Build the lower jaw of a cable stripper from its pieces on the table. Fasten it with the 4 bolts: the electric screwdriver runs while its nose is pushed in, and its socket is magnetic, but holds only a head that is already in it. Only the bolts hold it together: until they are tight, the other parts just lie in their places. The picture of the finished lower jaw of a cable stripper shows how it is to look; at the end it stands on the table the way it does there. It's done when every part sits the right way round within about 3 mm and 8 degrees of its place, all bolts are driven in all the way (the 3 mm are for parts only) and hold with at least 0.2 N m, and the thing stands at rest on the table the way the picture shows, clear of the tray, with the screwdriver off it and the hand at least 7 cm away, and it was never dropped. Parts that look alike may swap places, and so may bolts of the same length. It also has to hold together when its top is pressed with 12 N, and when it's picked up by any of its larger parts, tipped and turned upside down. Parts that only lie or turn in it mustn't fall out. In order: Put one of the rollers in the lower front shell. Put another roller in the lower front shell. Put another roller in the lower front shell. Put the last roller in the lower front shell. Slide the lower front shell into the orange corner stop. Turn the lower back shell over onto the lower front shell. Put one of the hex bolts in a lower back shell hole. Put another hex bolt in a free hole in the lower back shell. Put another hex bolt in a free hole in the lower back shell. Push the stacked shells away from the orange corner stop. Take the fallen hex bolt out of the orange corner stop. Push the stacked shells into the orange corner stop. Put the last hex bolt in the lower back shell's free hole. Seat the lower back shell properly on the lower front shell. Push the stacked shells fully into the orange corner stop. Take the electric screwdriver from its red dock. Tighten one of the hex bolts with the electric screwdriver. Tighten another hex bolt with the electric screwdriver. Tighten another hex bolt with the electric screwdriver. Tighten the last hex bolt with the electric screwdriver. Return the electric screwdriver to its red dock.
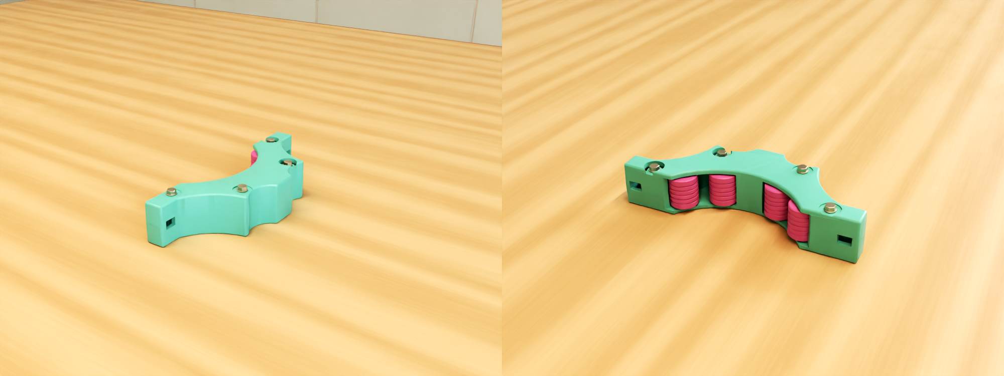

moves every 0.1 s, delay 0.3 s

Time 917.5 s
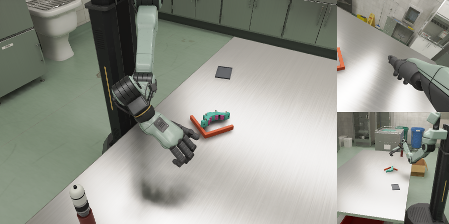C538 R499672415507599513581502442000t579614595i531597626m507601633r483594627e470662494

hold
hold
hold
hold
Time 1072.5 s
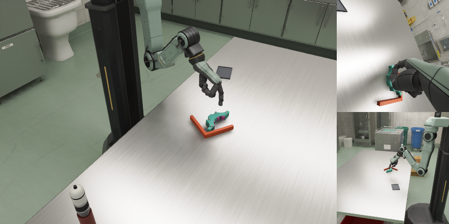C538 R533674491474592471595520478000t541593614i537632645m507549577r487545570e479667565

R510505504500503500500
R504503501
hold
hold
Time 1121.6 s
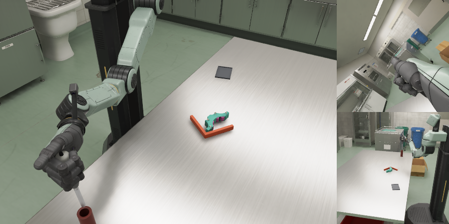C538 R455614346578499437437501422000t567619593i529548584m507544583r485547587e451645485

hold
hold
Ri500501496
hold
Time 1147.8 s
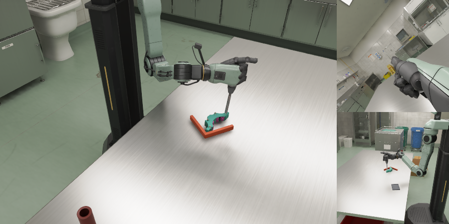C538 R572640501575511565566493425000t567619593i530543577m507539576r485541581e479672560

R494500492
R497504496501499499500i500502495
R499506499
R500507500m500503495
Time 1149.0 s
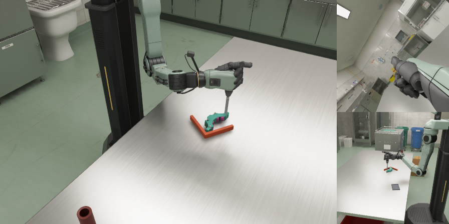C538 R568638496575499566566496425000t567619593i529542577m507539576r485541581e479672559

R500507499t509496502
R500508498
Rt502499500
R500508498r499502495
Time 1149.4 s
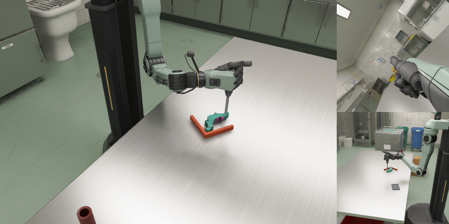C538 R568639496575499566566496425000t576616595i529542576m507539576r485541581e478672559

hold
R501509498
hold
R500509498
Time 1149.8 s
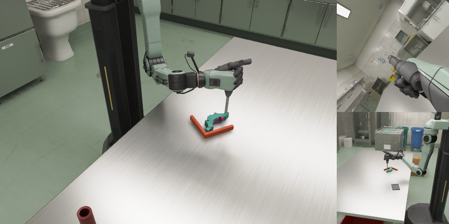C538 R567639496575500566566496425000t580614595i529542576m507539576r485541581e478672559

R500510498
hold
R501511498
R501511498m499503495
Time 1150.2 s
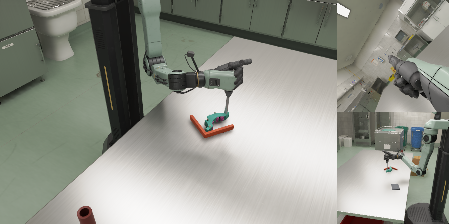C538 R567639496575500566566496425000t580614595i529542576m507539576r485541581e478672559

R500512498
hold
hold
hold
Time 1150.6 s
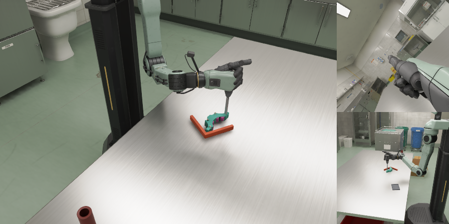C538 R568640496575501566566496425000t580614595i530542576m507539575r485541581e478672559

hold
hold
hold
hold
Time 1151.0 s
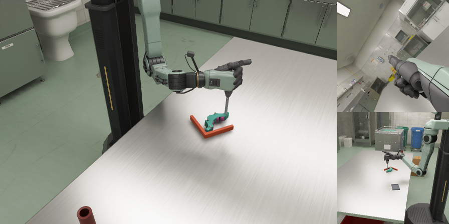C538 R567640496575501566566496425000t580614595i530542576m507539575r485541582e478672559

hold
hold
hold
hold
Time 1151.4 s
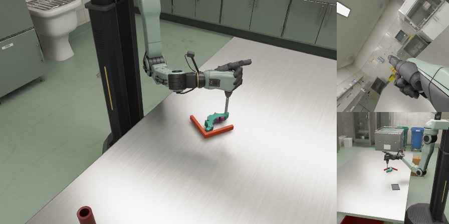C538 R567640496575501566566496425000t580614595i530542576m507538575r485541581e478672559

hold
hold
hold
hold
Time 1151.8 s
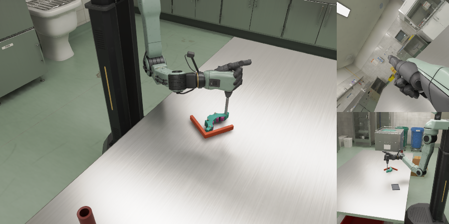C538 R567640496575501566566496425000t580614595i530542576m507538575r485541581e478672559

hold
Rm500503495
hold
hold
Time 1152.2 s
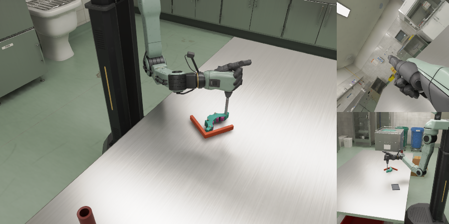C538 R567640496575501566566496425000t580614595i530542576m507538575r485541581e478672559

Rm499503495r500502495
hold
hold
hold
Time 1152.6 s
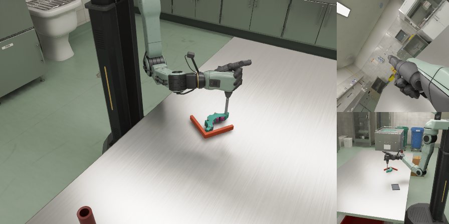C538 R567640496575501566566496425000t580614595i530541575m507538575r485540581e478672559

Rm500503495
hold
hold
hold
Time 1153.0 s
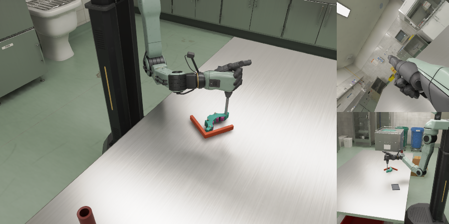C538 R567640496575501566566496425000t580614595i530541575m507538574r485540581e478672559

hold
hold
hold
hold
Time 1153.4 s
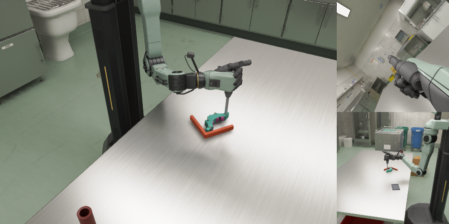C538 R567640496575501566566496425000t580614595i530541575m507538574r485540581e478672559

hold
hold
hold
hold
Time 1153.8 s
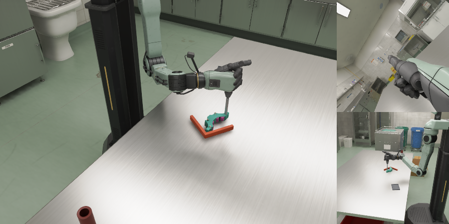C538 R567640496575501566566496425000t580614595i530541575m507538574r485540581e478672559

hold
hold
hold
R500508498
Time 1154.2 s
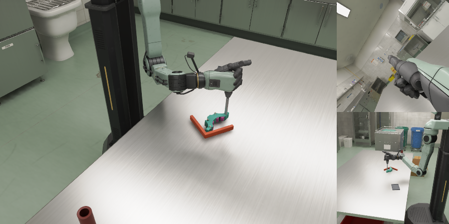C538 R567640496575501566566496425000t580614595i530541575m507538574r485540581e478672559

R500505498
R499501496503500497500
R497498493505500496500
R493496489507500494500
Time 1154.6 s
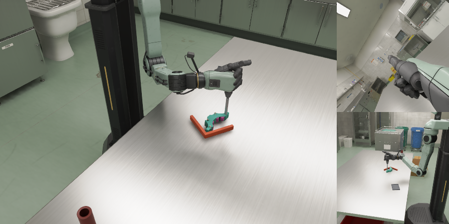C538 R567640496575501566566496425000t580614595i530541575m507538574r485540581e478672559

R489496485508500492500
R486497483509500491500
R484498482510500491500
R484500481509500491500
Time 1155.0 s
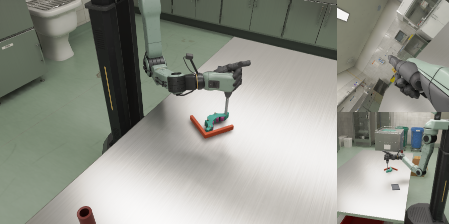C538 R565638493575491565565498424000t580614595i529541575m507538574r485540580e478672558

R484502482509499491500
R484502482509500491500
R486502483508500492500
R489501486506500494500
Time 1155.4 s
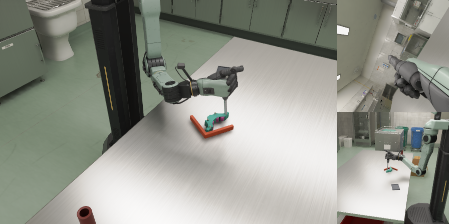C538 R559636485573472562565501424000t580614595i529541575m507538574r485540580e478672555

R493498491503500496500
R496495496
R498495499
R499496500
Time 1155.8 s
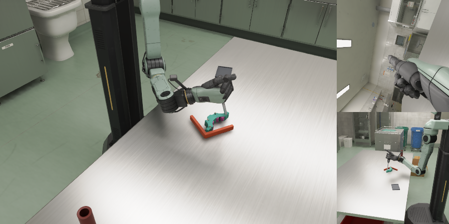C538 R553635478569457558565503424000t580614595i529541575m507538574r485540580e478671554

hold
hold
R500499500500500500500
hold
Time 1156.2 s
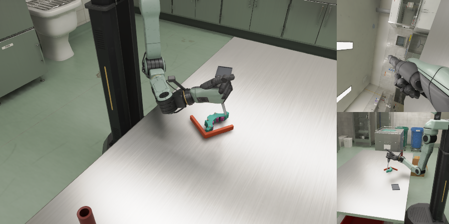C538 R552634478569457558565502424000t580614595i529541575m507538574r485540580e478671553

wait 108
R500499502499500501500
R501498503497499502500
R502497506495499504500
R502496508492499507500
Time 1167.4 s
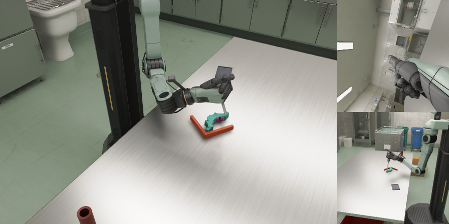C538 R552634478569456558565502424000t580614595i529541575m507538574r485540580e478671553

R503495512489498509500
R504494515487497510500
R505496518486497511500
R505497518486497511500
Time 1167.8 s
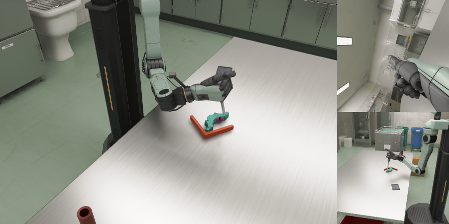C538 R553633481571467563567501425000t580614595i529541575m507538574r485540580e478671552

R505498519486497510500
R505500521485497510500
R507502525485497510500
R508504529486496510500
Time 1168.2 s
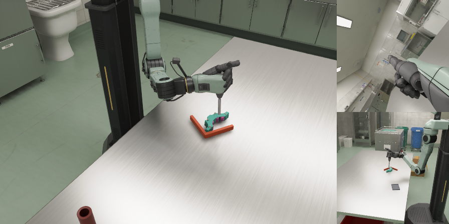C538 R555633489571492570570496429000t580614595i529541575m507538574r485540580e478671551

R509507532487496509500
R509510532488496507500
R508512529491496506500
R506512522493497504500
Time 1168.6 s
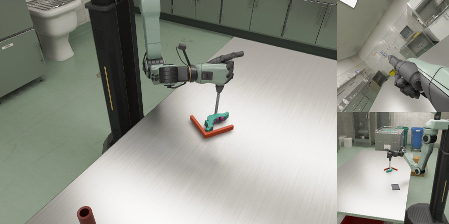C538 R558635501567517573574492434000t580614595i529541575m507538574r485540580e478671555

R503511513496498502500
R501507505498499501500
R500504501
hold
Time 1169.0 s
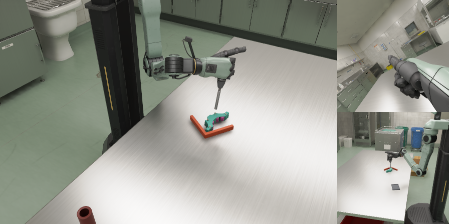C538 R561641512562530573578490438000t580614595i529541575m507538574r485540580e478672561

hold
hold
R500499500499500501500
hold
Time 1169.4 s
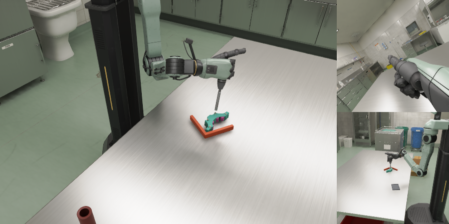C538 R561643513561531573578490439000t580614595i529541575m507538574r485540580e478673562

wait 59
R499500499
R499502499
R500504499
R500504499
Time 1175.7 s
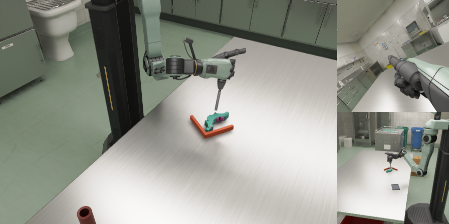C538 R562643513561531573578490439000t580614595i529541575m507538574r485540580e478673561

R499503499
R499502499
R499501499
R499500498
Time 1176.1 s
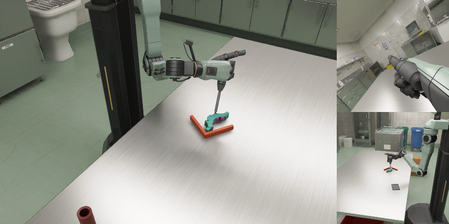C538 R561645512561531573578490439000t580614595i529541575m507538574r485540580e477673562

R498500497
R498500496
R498500496
R499501496
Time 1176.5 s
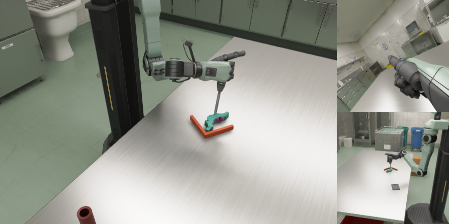C538 R561645512561531573578490439000t580614595i529541575m507538574r485540580e477672561

R499501497
hold
hold
hold
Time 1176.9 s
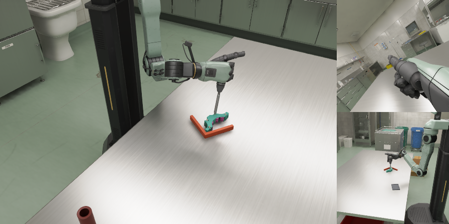C538 R560645511561531573578490439000t580614595i529541575m507538574r485540580e478672561

hold
hold
hold
hold
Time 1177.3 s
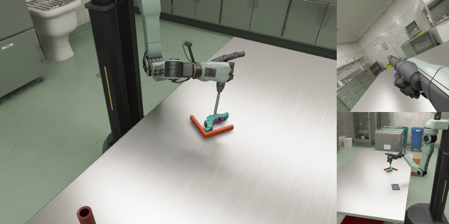C538 R560645511561531573578490439000t580614595i529541575m507538574r485540580e478672561

hold
hold
hold
hold
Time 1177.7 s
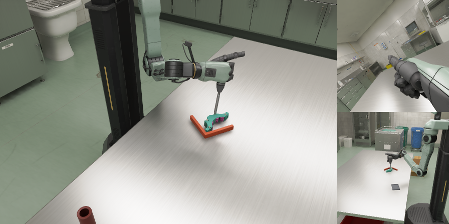C538 R560645511561531573578490439000t580614595i529541575m507538574r485540580e478672561

hold
hold
hold
hold
